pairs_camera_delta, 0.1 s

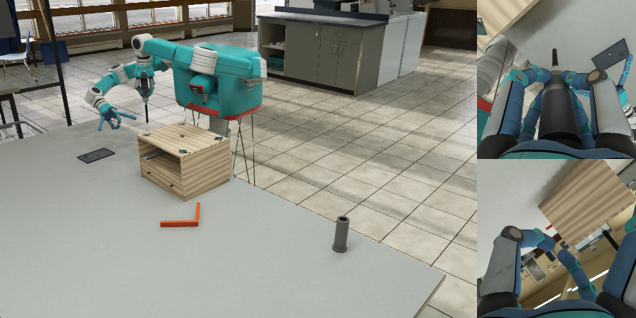R -551 -155 1898, 67 68 -30, 38 -65 -66, 9, tips 0 -11 111, 96 0 108, 0 11 111, -96 0 108. L -400 -282 1758, -7 88 47, -56 36 -75, 22, tips 0 15 122, 17 0 122, 0 -20 122, -19 0 122. Base. Camera 1588, 0 -90 -43

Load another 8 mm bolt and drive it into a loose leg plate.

R: position x=-16 y=+0 z=+4 rotation rx=-10.4 ry=-18.2 rz=+10.1 grip=+1 thumb thumb_x=+0 thumb_y=+0 thumb_z=+0 index index_x=+0 index_y=+0 index_z=+0 middle middle_x=+0 middle_y=+0 middle_z=+0 ring ring_x=+0 ring_y=+0 ring_z=+1 | L: position x=+11 y=-7 z=-4 rotation rx=-1.8 ry=+20.9 rz=+10.6 grip=-14 thumb thumb_x=-1 thumb_y=-24 thumb_z=-16 index index_x=-35 index_y=+5 index_z=-27 middle middle_x=-4 middle_y=+31 middle_z=-21 ring ring_x=+37 ring_y=+5 ring_z=-29 | base forward=+0 left=+0 turn_left=+0.0
